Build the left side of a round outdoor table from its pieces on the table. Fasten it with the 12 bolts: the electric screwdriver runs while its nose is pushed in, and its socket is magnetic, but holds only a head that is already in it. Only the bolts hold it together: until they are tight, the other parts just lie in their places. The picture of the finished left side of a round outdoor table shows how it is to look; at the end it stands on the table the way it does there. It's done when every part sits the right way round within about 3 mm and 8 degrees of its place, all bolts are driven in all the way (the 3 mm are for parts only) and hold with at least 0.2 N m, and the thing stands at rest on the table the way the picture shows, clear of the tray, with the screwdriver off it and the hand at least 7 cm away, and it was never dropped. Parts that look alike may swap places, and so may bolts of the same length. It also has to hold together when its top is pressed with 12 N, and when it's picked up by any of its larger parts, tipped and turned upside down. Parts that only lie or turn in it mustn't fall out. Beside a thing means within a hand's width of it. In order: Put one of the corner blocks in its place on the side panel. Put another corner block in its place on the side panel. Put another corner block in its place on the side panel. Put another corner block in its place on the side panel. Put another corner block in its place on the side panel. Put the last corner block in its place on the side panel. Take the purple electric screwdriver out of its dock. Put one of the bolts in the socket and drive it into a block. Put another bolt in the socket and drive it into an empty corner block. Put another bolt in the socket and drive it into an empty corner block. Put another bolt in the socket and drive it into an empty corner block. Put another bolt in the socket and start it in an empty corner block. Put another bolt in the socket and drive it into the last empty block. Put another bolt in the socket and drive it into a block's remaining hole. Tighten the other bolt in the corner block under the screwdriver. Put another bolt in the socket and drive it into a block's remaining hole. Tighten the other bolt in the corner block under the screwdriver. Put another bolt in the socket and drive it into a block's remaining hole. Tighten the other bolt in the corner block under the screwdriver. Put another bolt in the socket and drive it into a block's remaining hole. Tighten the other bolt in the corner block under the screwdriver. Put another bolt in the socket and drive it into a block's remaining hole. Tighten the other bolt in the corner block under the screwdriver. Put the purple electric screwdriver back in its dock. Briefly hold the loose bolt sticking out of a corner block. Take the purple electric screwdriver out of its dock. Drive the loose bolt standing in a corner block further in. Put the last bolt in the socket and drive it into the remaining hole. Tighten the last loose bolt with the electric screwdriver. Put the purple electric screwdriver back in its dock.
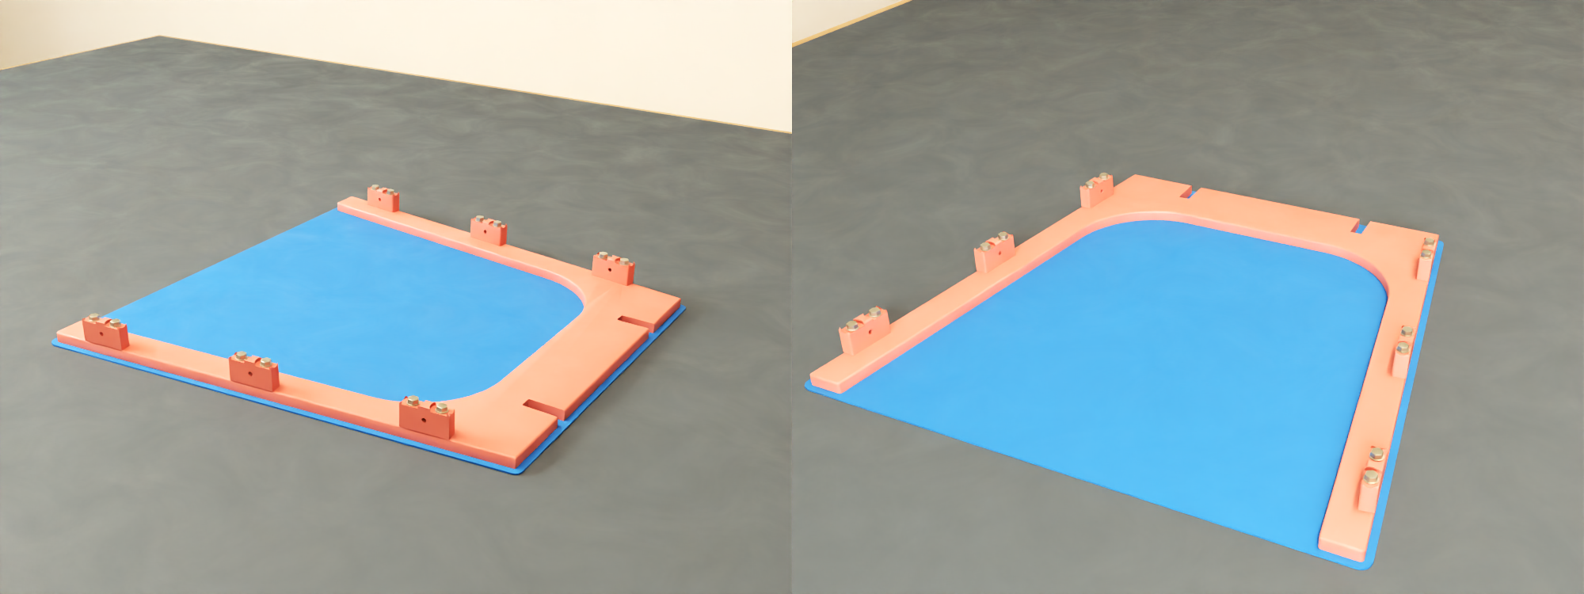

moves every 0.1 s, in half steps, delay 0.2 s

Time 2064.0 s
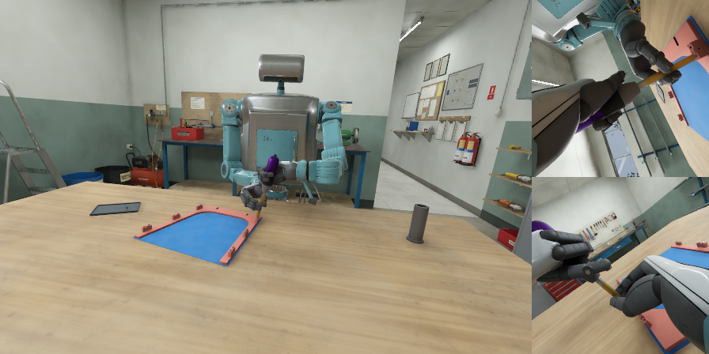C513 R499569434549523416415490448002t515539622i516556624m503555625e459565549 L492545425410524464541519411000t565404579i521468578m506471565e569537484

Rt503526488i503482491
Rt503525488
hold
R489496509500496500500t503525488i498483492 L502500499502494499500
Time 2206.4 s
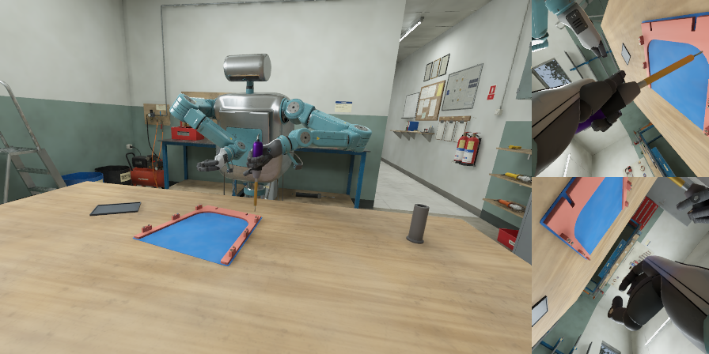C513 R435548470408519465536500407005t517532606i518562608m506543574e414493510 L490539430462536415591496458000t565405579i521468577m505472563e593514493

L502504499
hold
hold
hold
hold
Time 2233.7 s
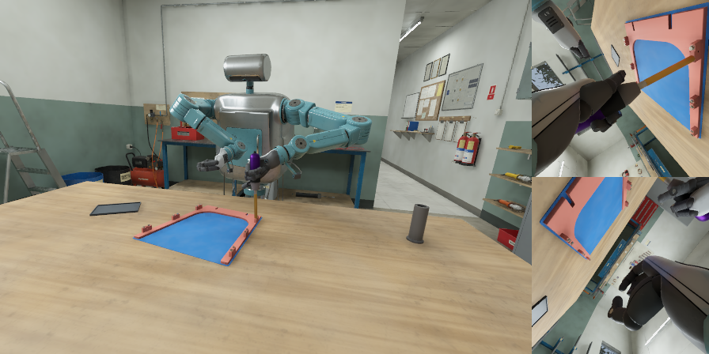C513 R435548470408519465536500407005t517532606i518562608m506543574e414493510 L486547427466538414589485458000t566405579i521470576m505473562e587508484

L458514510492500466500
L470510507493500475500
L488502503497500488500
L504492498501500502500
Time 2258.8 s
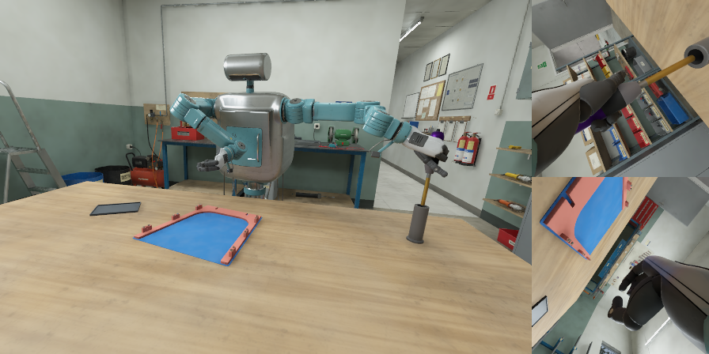C513 R435548470408519465536500407005t517532606i518562608m506543574e414493510 L634525425586539532467495594000t566405579i521470576m505473563e601490501

L501554497
L502552499
L500550500
L501546502
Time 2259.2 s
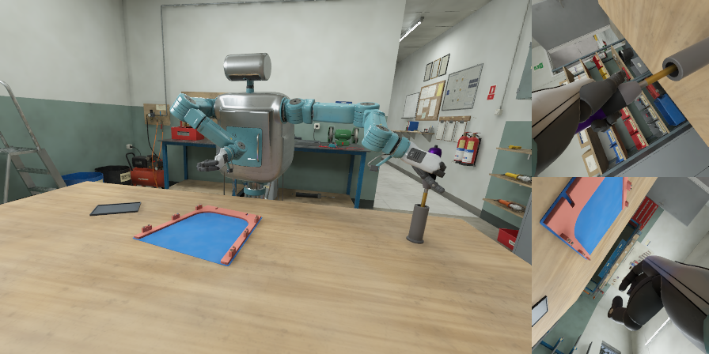C513 R435548470408519465536500407005t517532606i518562608m506543574e414493510 L634537424586539533467495594000t566405579i521470576m505473563e600493498

L501540502
L498530501
L498518501
L498508501
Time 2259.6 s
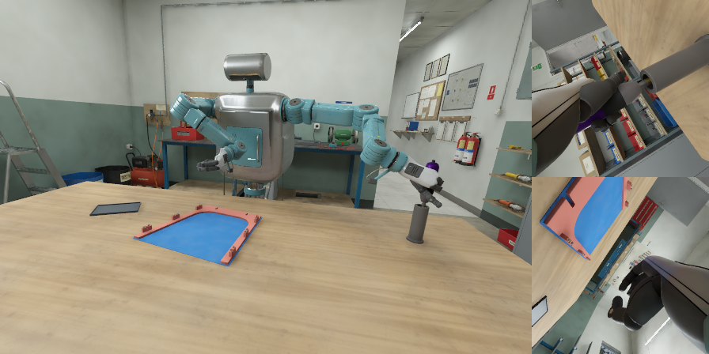C513 R435548470408519465536500407005t517532606i518562608m506543574e414493510 L634547425586539533467494594000t566405579i521470576m505473563e599496496

hold
L500502500
hold
hold
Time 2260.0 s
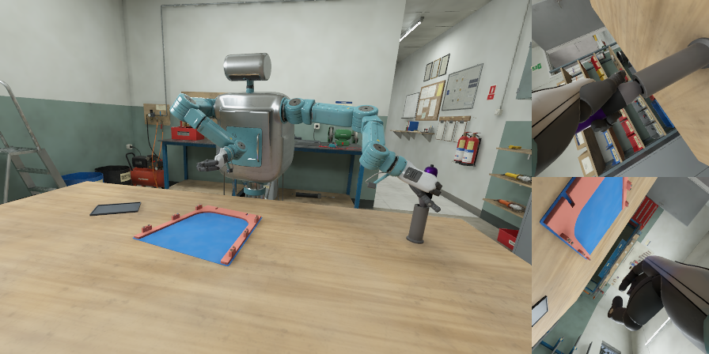C513 R435548470408519465536500407005t517532606i518562608m506543574e414493510 L634549425586540532467495594000t566405579i521470576m505473563e598496496

hold
L498504501
L497508499
L500500500501500502500
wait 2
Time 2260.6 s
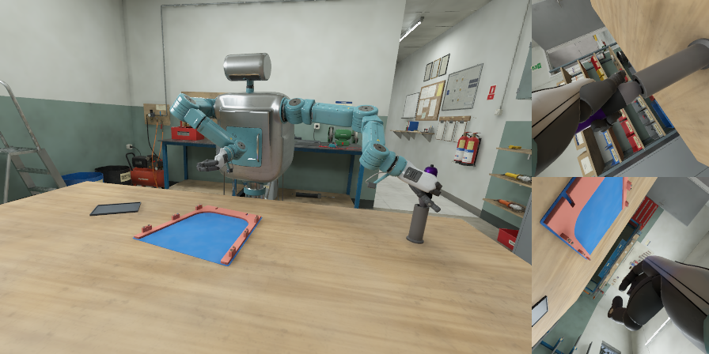C513 R435548471408519465536500407005t517532606i518562608m506543574e414493510 L634549425586540532467495594000t566405579i521470576m505473563e599496496

L500496500499500498500
hold
hold
hold
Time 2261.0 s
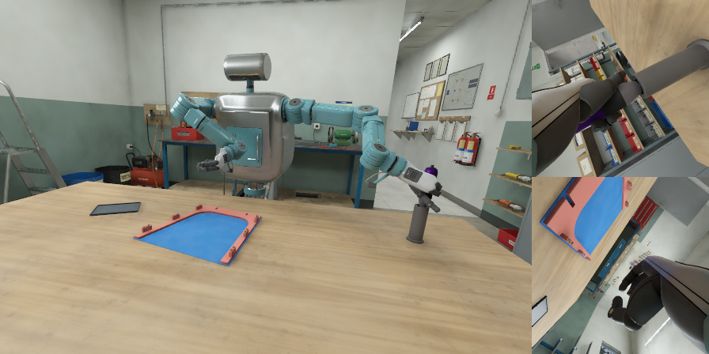C513 R435548470408519465536500407005t517532606i518562608m506543574e414493510 L634549425586540532467495594000t566405579i521470576m505473563e599496496

hold
L500500500500500500500i500499495m500497497
Li500487512m500489518
Li501464526m500469539
L502498499500500500500i502455524m500449543
Li502459516m500449529
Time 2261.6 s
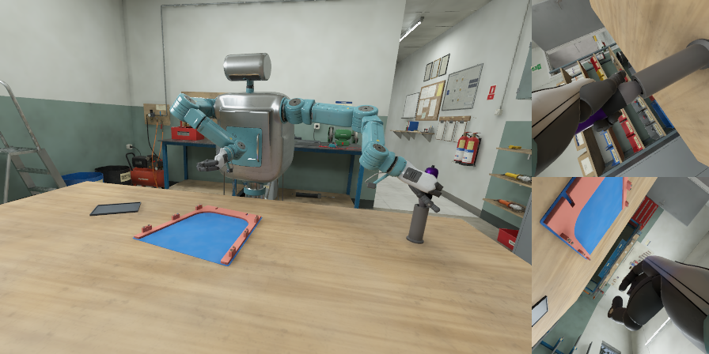C513 R435548471408519465536500407005t517532606i518562608m506543574e414493510 L634549425586540532467494594000t566405579i521458590m505464581e599496496

Li501480505m500471511
Li501492501m500487502
Lt498499500i500499500m500497501
L501500502m500499501
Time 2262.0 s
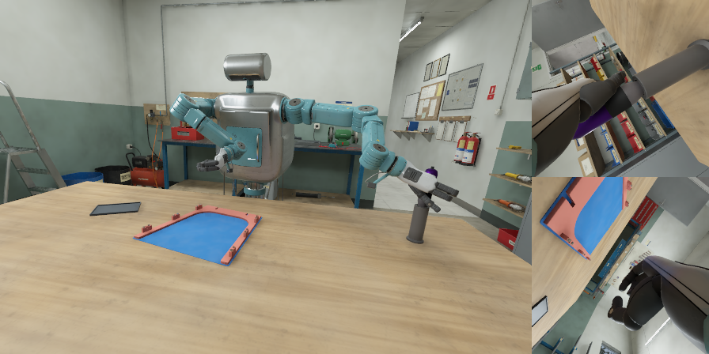C513 R435548470408519465536500407005t517532606i518562608m506543574e414493510 L634549424586540532467494594000t565405580i523420605m505417611e598496496

L495498504498498496500
L492498506499498494500
L489498505499498494500
L489498505499498494500
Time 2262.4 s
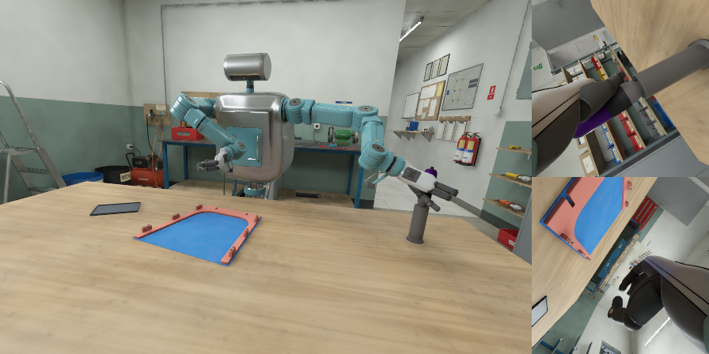C513 R435548470408519465536500407005t517532606i518562608m506543574e414493510 L633548425587538533467496594000t564404580i523419605m505416611e598497496

L489498505499500494500
L486498504501500493500
L486498504501498493500t501500500
L487498506499498492500
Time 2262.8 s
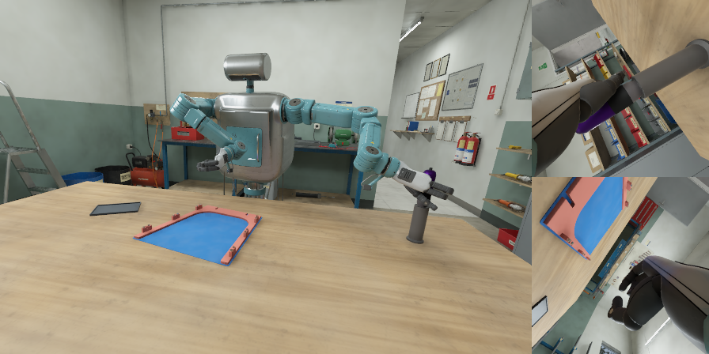C513 R435548470408519465536500407005t517532606i518562608m506543574e414493510 L630548426588533533466498594000t563404580i523419605m505416611e598497495

L489498505499500492500
L491500504
hold
hold
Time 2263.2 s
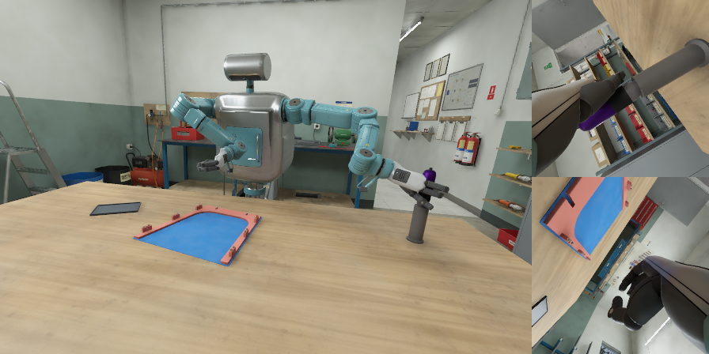C513 R435548470408519465536500407005t517532606i518562608m506543574e414493510 L628547427590529533465500594000t564404580i523419605m505416611e597498495

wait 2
L498500496499498498500
L497500493497498499500
L494498492
L491498489496500502500
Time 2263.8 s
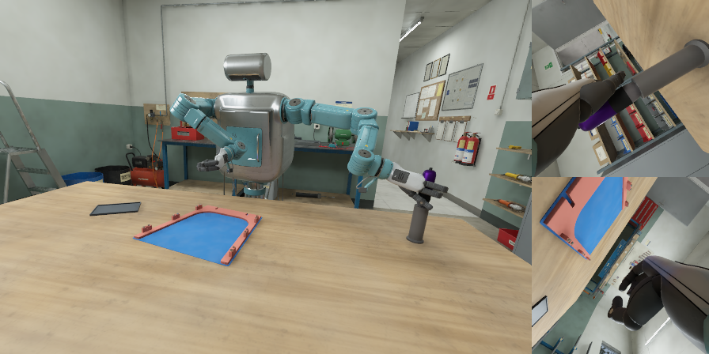C513 R435548470408519465536500407005t517532606i518562608m506543574e414493510 L628547426589529534464501593000t564404580i523419605m505416611e597499494

L486496484496500500500
L481496482496498500500
L474494481
L465494480498500501500
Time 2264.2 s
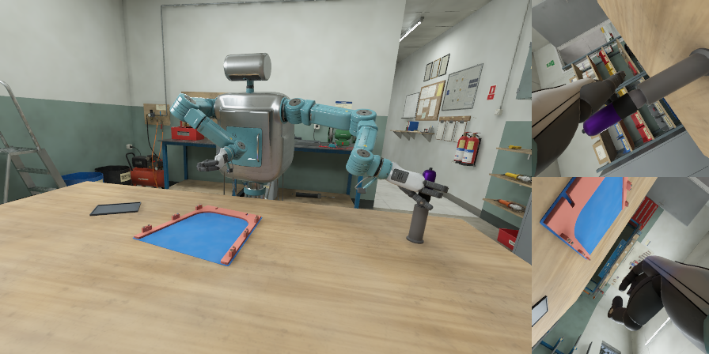C513 R435548470408519465536500407005t517532606i518562608m506543574e414493510 L625546423589530534464503593000t564404580i523419605m505416611e595501492

L458494479
L456498480
L458500484
L466498487
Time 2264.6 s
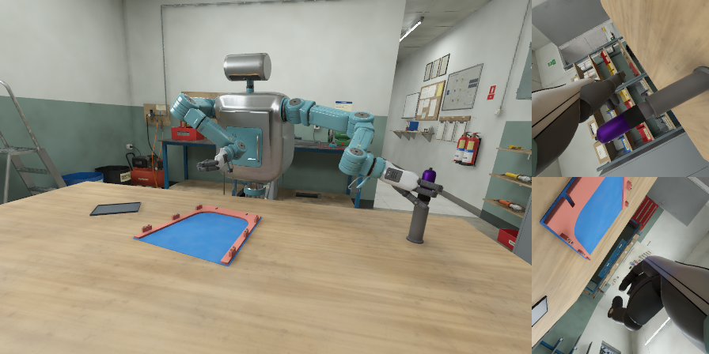C513 R435548470408519465536500407005t517532606i518562608m506543574e414493510 L616546419589531534463504593000t564404580i523419605m505416611e591504487

L476498491
L487500495
hold
hold
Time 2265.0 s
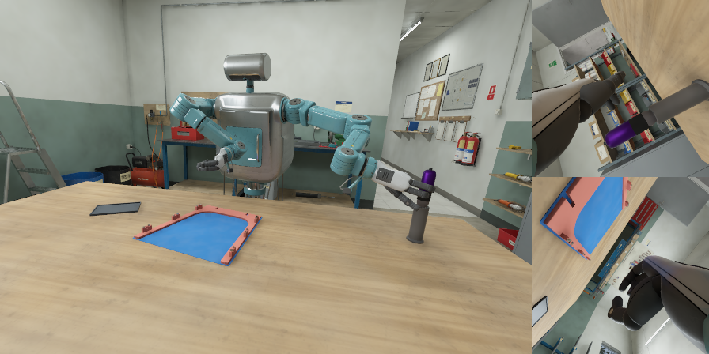C513 R435548470408519465536500407005t517532606i518562608m506543574e414493510 L611545417589531534464504593000t564404580i523419605m505416611e588506485

hold
hold
hold
hold
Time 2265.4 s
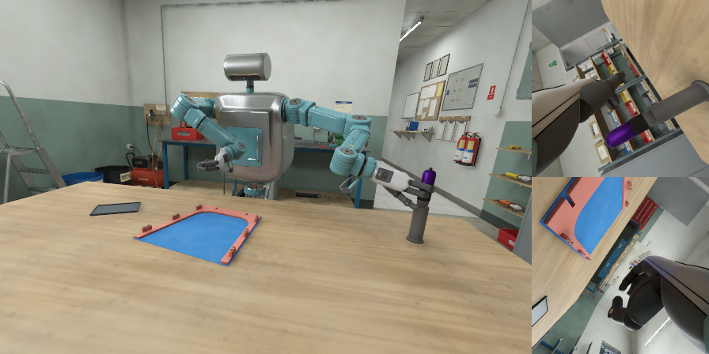C513 R435548470408519465536500407005t517532606i518562608m506543574e414493510 L611545417589531534464504593000t564404580i523419605m505416611e588506485

hold
hold
hold
hold
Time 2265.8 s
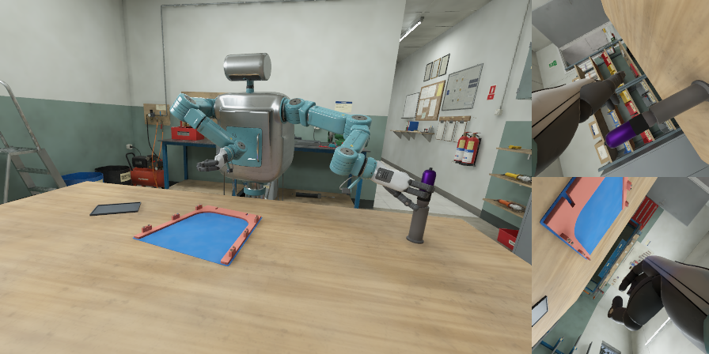C513 R435548470408519465536500407005t517532606i518562608m506543574e414493510 L611545417589531534464504593000t564404580i523419605m505416611e588506485

done
